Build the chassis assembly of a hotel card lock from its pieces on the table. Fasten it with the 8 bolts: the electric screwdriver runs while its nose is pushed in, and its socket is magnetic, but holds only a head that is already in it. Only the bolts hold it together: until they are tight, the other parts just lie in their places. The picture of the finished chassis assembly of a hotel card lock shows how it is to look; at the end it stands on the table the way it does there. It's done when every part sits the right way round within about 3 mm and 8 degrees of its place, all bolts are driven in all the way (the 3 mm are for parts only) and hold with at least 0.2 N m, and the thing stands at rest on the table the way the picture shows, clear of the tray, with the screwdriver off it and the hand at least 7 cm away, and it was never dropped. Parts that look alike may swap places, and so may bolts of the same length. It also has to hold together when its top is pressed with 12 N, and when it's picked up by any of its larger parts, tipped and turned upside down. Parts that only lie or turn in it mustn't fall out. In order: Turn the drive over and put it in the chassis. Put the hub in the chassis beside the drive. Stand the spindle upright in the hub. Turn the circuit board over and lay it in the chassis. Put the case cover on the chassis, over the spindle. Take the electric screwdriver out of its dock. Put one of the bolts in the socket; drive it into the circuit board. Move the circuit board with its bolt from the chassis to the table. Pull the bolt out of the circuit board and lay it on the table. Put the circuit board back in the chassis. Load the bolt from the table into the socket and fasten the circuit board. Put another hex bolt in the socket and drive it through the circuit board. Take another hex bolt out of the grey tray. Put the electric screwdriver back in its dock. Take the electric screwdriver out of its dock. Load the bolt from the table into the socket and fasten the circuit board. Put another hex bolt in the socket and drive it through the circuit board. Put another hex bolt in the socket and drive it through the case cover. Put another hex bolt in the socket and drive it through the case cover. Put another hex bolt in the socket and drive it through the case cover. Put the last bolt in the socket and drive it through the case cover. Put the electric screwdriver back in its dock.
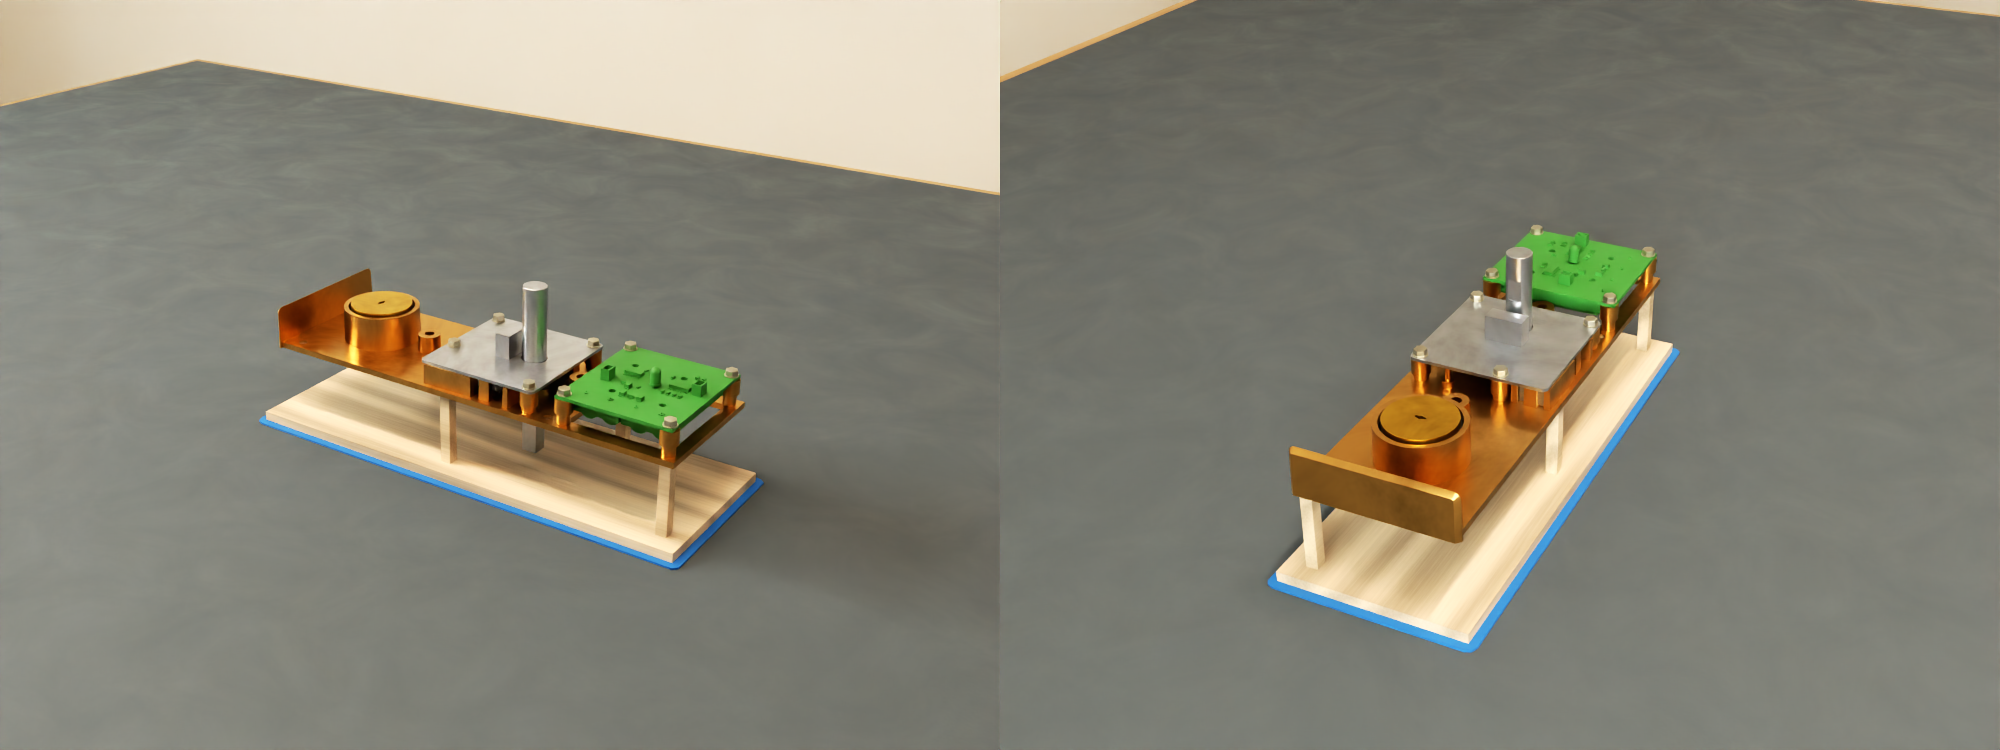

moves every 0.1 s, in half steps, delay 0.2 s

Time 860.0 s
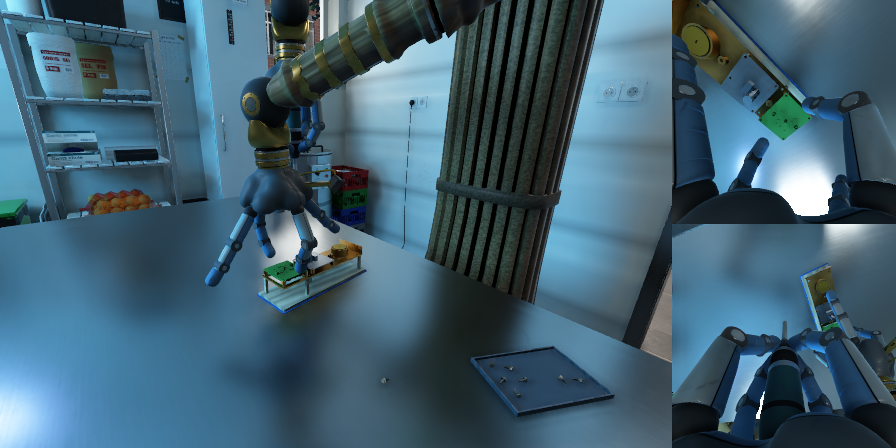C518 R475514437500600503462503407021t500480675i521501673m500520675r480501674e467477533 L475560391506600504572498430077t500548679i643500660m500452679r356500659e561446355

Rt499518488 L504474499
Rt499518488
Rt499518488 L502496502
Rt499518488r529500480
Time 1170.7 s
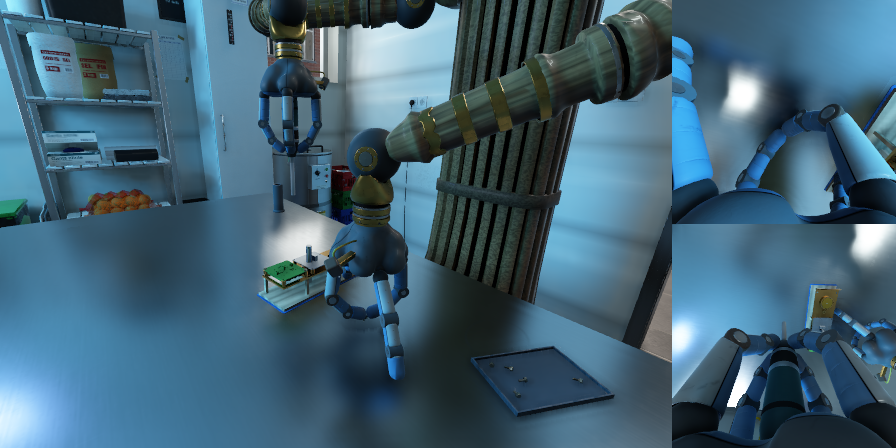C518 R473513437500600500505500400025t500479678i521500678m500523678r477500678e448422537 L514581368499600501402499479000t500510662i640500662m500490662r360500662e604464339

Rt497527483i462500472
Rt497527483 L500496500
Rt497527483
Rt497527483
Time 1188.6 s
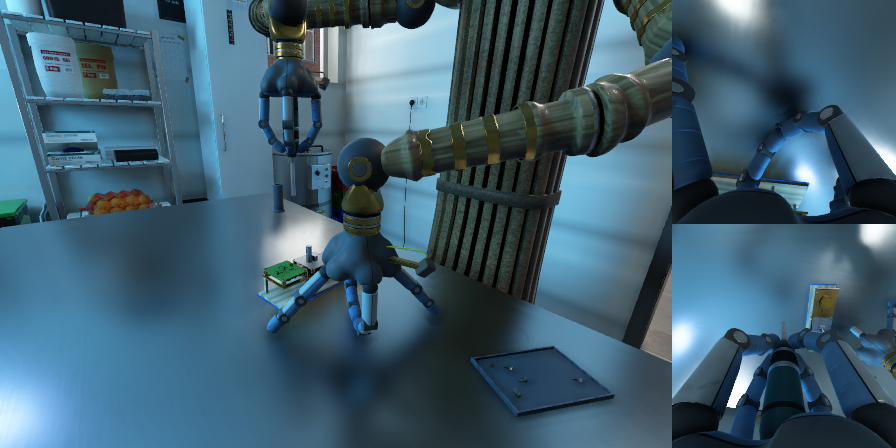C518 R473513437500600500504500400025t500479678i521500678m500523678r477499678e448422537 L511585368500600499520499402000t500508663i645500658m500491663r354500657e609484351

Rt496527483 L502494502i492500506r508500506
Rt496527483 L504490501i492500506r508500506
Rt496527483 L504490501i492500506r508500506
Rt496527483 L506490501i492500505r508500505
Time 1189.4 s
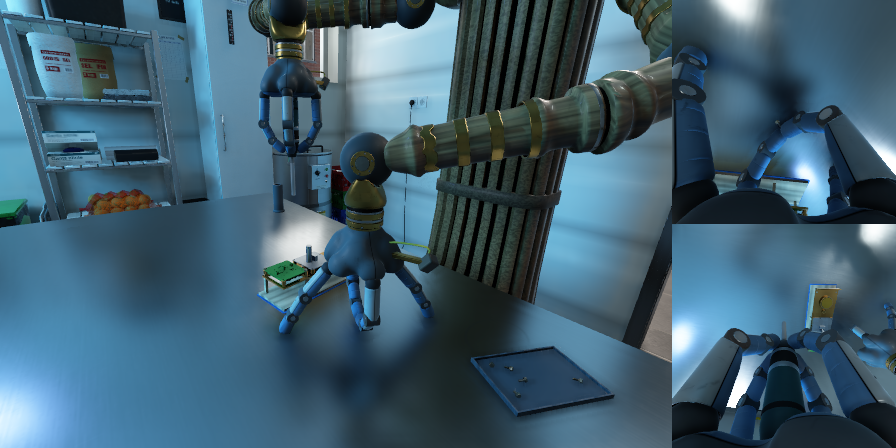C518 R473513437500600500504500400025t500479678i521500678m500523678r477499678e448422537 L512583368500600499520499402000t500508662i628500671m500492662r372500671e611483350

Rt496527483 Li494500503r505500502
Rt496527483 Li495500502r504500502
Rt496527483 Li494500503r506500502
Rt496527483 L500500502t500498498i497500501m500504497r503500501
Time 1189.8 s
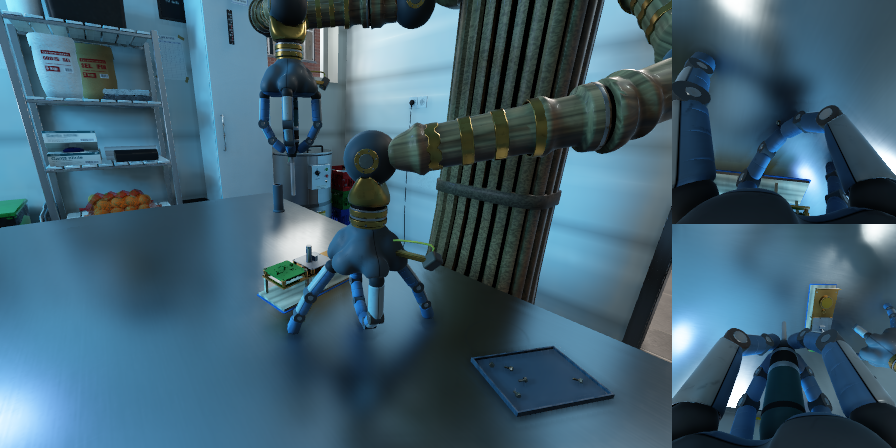C518 R473513437500600500504500400025t500479678i521500678m500523678r477499678e448422537 L513583368500600499520499402000t500508662i621500674m500492662r380500674e612483350

Rt496527483 Lt500502500i506500497m500500499r494500497
Rt496527483 Lt500506500i512500493m500495500r480500488
Rt496527483 Lt500506501i522500486m500493501r486500491
Rt496527483 Li516500489r484500488
Rt496527483 Li513500490r489500491
Rt496527483 L500496500
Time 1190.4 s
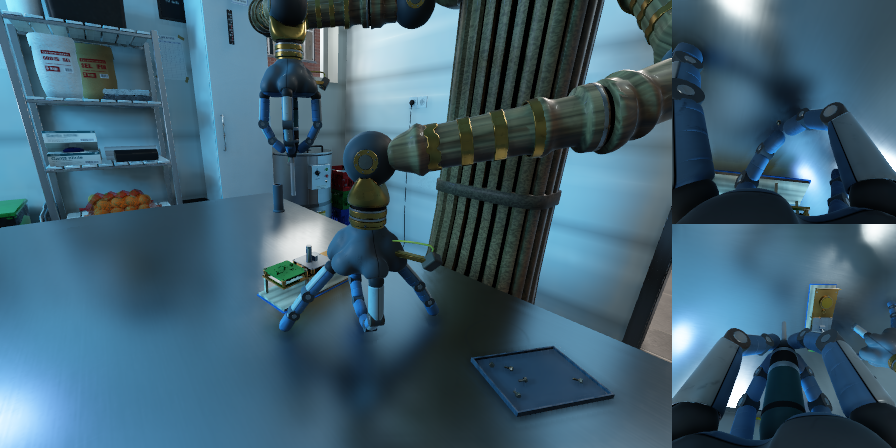C518 R473513437500600500504500400025t500479678i521500678m500523678r477499678e448422537 L513583368500600499520499402008t500514663i640500662m500486662r363500664e612483350

Rt496527483 L498494498
Rt496527483 L494492499
Rt496527483 L494492499
Rt496527483 L496494499
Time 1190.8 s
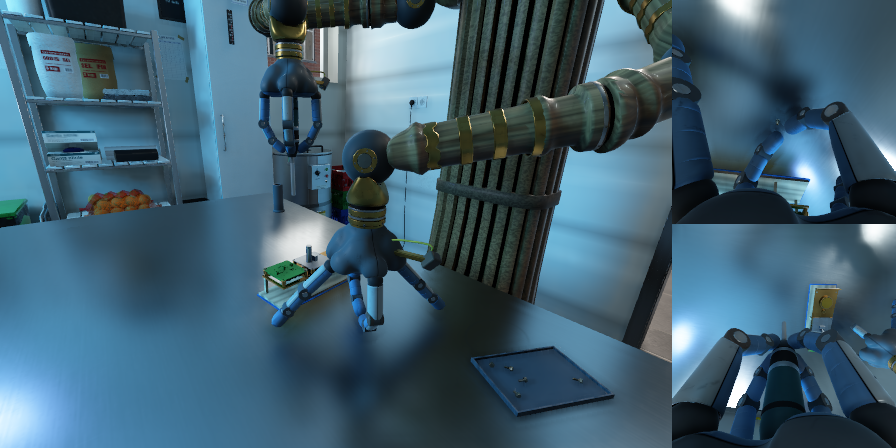C518 R473513437500600500504500400025t500479678i521500678m500523678r477499678e448422537 L512582368500600499520499402009t500514663i646500658m500485663r354500658e611483350

Rt496527483
Rt496527483
Rt496527483
Rt496527483
Rt496527483
Rt496527483
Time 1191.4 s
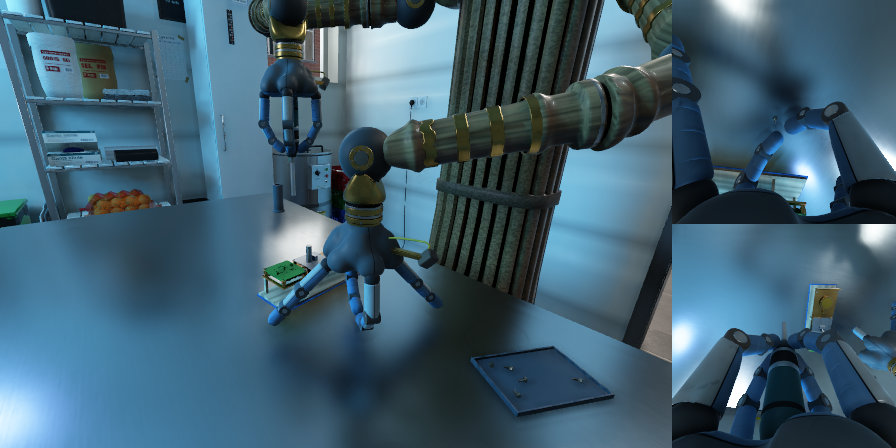C518 R473513437500600500504500400025t500479678i521500678m500523678r477499678e448422537 L511581368500600499520499402009t500514663i646500658m500485663r354500658e610482350

Rt496527483
Rt496527483
Rt496527483
Rt496527483
Rt496527483
Rt496527483
Rt496527483
Rt496527483r541499470
Rt496527483
Rt496527482
Rt496527482
Rt496527482r541500469
Rt496527482
Rt496527483
Rt496527483
Rt496527483
Rt496527483r541499470
Rt496527483
Rt496527482
Rt496527482i464499473
Rt496527482
Rt496527483r541500469
Rt496527483
Rt496527482 Lt500502500m500499500
Rt496527482 L507498503m500498500
Rt496527482 L513498504
Rt496527483 L517500505e506496497
Rt496527483 L521502504
Rt496527483 L517506503
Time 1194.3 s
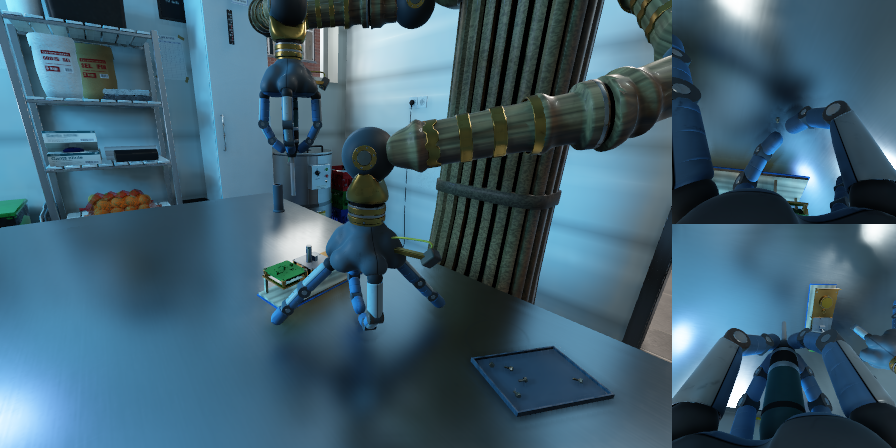C518 R473513437500600500504500400025t500479678i521500678m500523678r477499678e448422537 L513582368500600499520499402013t500516663i646500658m500484663r354500658e612482349

Rt496527482 L509512504
Rt496527482 L504512501
Rt496527482 L502508502
Rt496527483
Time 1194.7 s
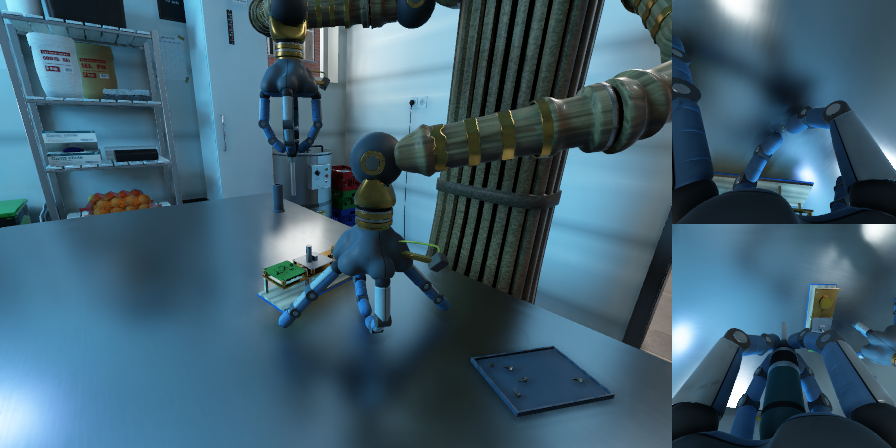C518 R473513437500600500504500400025t500479678i521500678m500523678r477499678e448422537 L516584369500600499520499402013t500516663i646500658m500483663r354500658e614483350

Rt496527483 L502500502
Rt496527483
Rt496527482
Rt496527482
Rt496527482
Rt496527483
Rt496527483
Rt496527483
Rt496527482
Rt496527483
Rt496527483
Rt496527483
Rt496527483
Rt496527483
Rt496527483
Rt496527483r541499470
Rt496527483
Rt496527483
Rt496527482i464500473r541499469
Rt496527482
Rt496527483
Rt496527483 Lt500499500m500501500
Rt496527483r541499470 Lt500495500m500505500
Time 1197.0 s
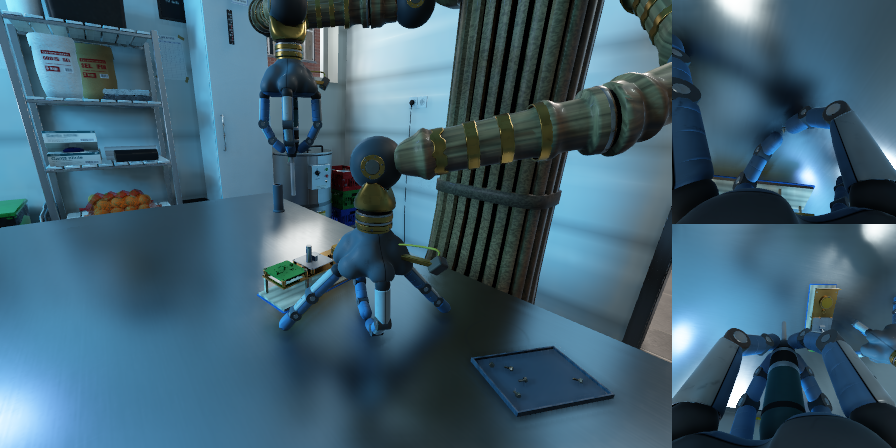C518 R473513437500600500504500400025t500479678i521500678m500523678r477499678e448422537 L516585369500600499520499402013t500516663i646500658m500484663r354500658e614483350

Rt496527483 Lt500495500
Rt496527483 Lt500495500m500505500
Rt496527483 Lt500495500m500505500
Rt496527483 Lt500495500m500505500
Rt496527483 Lt500499499m500502499
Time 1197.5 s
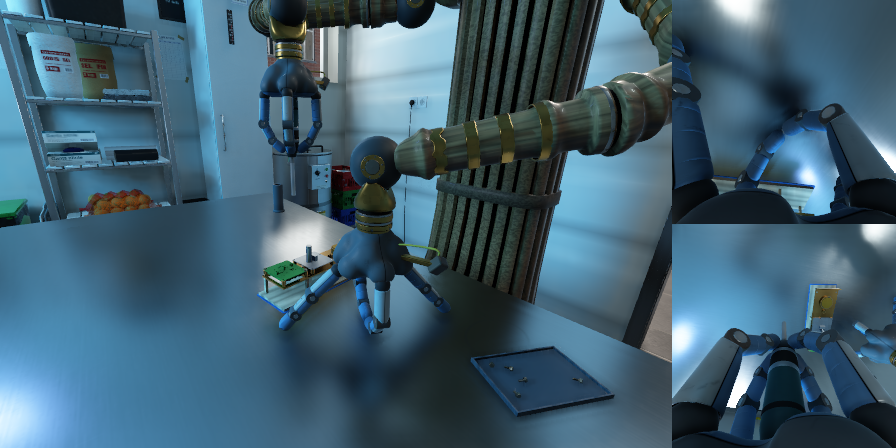C518 R473513437500600500504500400025t500479678i521500678m500523678r477499678e448422537 L516585369500600499520499402001t500510663i646500658m500489663r354500658e614483350

Rt496527483 Lt500499498i498500502m500503497r504500504
Rt496527483 Li496500504r507500506
Rt496527483 Li495500504
Rt496527483 Li496500503m500502498r503500503
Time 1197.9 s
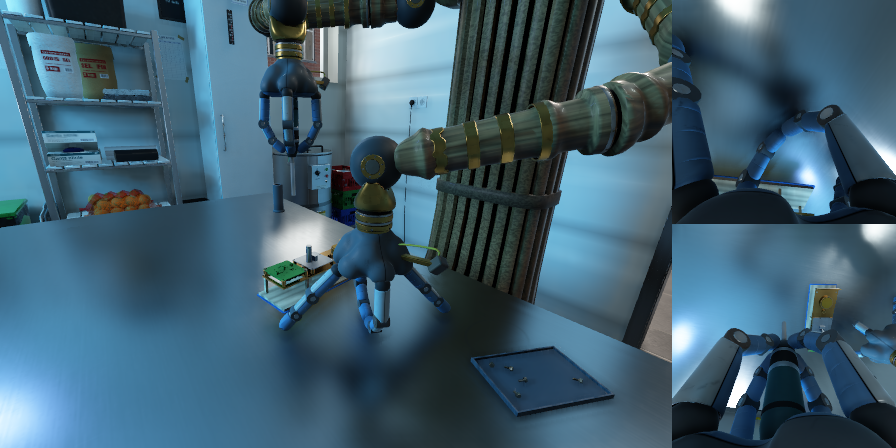C518 R473513437500600500504500400025t500479678i521500678m500523678r477499678e448422537 L516585369500600499520499402000t500509663i644500659m500490663r357500660e614483350

Rt496527483 Li497500503r503500502
Rt496527483 Li495500504r503500502
Rt496527483
Rt496527483 Li498500502r503500502
Rt496527483 Li499500501
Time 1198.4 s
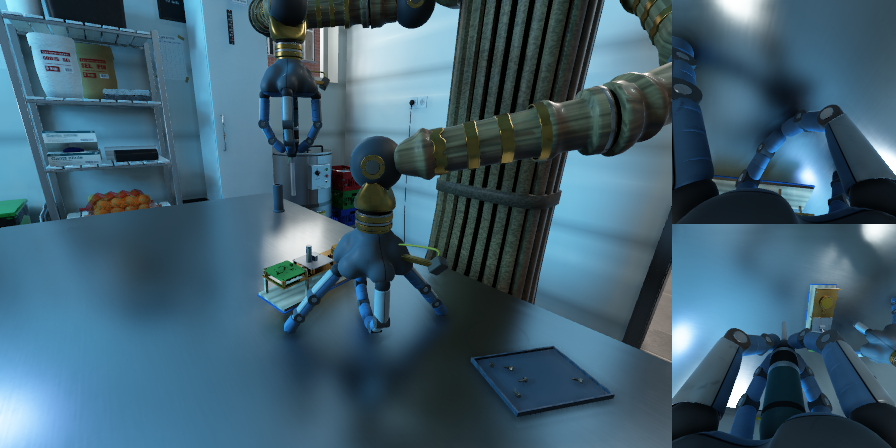C518 R473513437500600500504500400025t500479678i521500678m500523678r477499678e448422537 L516585369500600499520499402000t500509663i638500665m500490663r363500665e614483350

Rt496527483
Rt496527483 Li502500498
Rt496527483
Rt496527483i464499474r541500470 Li501500499
Rt496527483 Li497500502
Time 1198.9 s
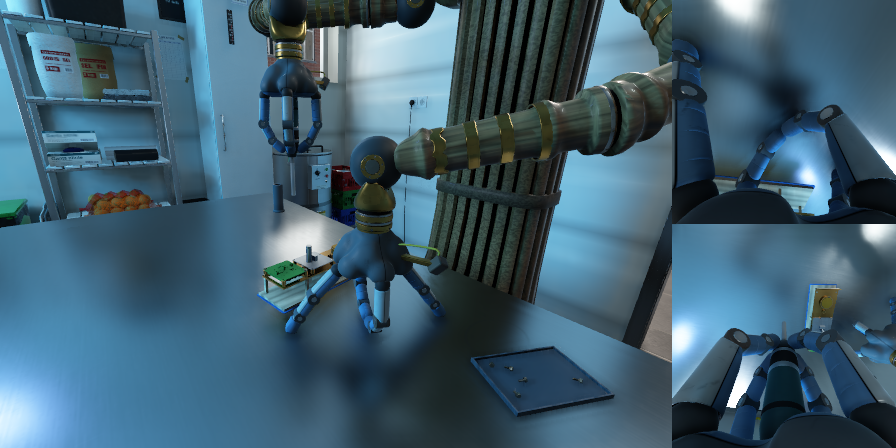C518 R473513437500600500504500400025t500479678i521500678m500523678r477499678e448422537 L516585369500600499520499402000t500509663i638500664m500490663r365500666e614483350

Rt496527483
Rt496527483 Lm500502499
R504496499500502500500t496527483 L502494500i498500501
R506498497498504498500t496527483 L500488500
R509500492495510493500t496527483 L502476502502498500500
R514504487490516490500t496527483 L502462502
